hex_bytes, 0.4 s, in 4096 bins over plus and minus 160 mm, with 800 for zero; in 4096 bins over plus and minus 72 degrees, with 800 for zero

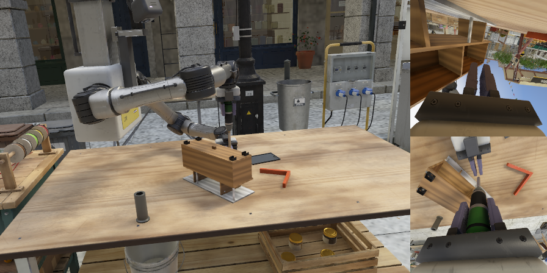R 75 341 1388, 0 100 0, 99 0 11, 33. L 74 535 1407, 12 18 -98, 99 0 13, 9. Base. Camera 629, -2 30 95, 100 6 0

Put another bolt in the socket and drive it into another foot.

8BA609585800800800FE97FF8036E9800800800E5B800800800
